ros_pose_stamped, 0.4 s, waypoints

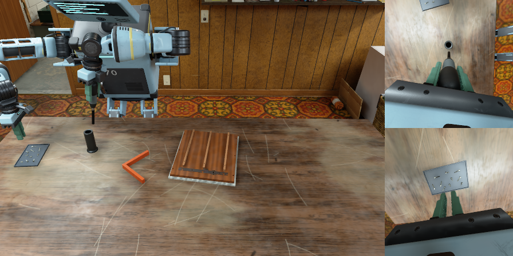R 496 -333 870, 0 0 -100, 100 6 0, 12. L 455 -15 1034, -1 -18 -98, -92 38 -6, 36. Base. Camera 1488 387 1587, -83 -1 -56, -1 100 0
right_pose: {position: {x: 0.4964, y: -0.3330, z: 0.8701}, orientation: {x: -0.684, y: -0.729, z: -0.001, w: 0.001}}
right_gripper: {position: 0.0124}
left_pose: {position: {x: 0.4552, y: -0.0154, z: 1.0340}, orientation: {x: 0.553, y: -0.828, z: 0.073, w: 0.054}}
left_gripper: {position: 0.0364}
base: {forward: 0.0000, left: 0.0000, turn_left: 0.000}

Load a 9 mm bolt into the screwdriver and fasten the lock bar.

right_pose: {position: {x: 0.4971, y: -0.3334, z: 0.8708}, orientation: {x: -0.684, y: -0.729, z: -0.001, w: 0.001}}
right_gripper: {position: 0.0133}
left_pose: {position: {x: 0.4557, y: 0.0563, z: 1.0275}, orientation: {x: 0.332, y: -0.921, z: 0.188, w: 0.085}}
left_gripper: {position: 0.0001}
base: {forward: -0.0003, left: 0.0003, turn_left: 0.000}
